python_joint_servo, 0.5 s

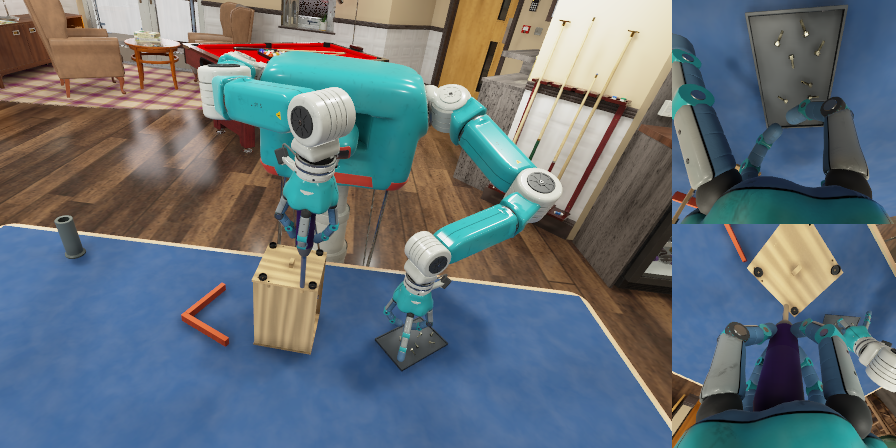R joints 100 12 -67 42 95 -105 -38, 527 -18 327, -11 -6 -99, 2 100 -6, 25, tips 0 -19 122, 19 0 123, 0 19 122, -19 0 123. L joints 59 47 -75 95 -108 76 141, 446 216 51, -1 0 -100, 18 98 0, 11, tips 0 12 111, 96 0 109, 0 -12 111, -96 0 108. Torso joints 474. Base. Camera 1038 39 695, -83 -1 -55, -9 99 11
right.servo_j([1.750, 0.212, -1.177, 0.725, 1.651, -1.834, -0.668])
right.gripper.move(0.025)
right.move_thumb(0.000, -0.019, 0.122)
right.move_index(0.019, 0.000, 0.123)
right.move_middle(0.000, 0.019, 0.122)
right.move_ring(-0.019, 0.000, 0.123)
left.servo_j([1.038, 0.818, -1.303, 1.664, -1.893, 1.330, 2.458])
left.gripper.move(0.011)
left.move_thumb(0.000, 0.012, 0.111)
left.move_index(0.096, 0.000, 0.109)
left.move_middle(0.000, -0.012, 0.111)
left.move_ring(-0.096, 0.000, 0.108)
torso.move(0.474)
base.move(0.000, 0.000, 0.000)

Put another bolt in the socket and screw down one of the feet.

right.servo_j([1.718, 0.288, -1.162, 0.888, 1.646, -1.799, -0.589])
right.gripper.move(0.010)
right.move_thumb(0.001, 0.001, 0.112)
right.move_index(-0.010, -0.004, 0.105)
right.move_middle(0.004, -0.006, 0.107)
right.move_ring(0.010, -0.004, 0.106)
left.servo_j([1.039, 0.817, -1.303, 1.663, -1.893, 1.330, 2.457])
left.move_ring(-0.096, 0.000, 0.109)
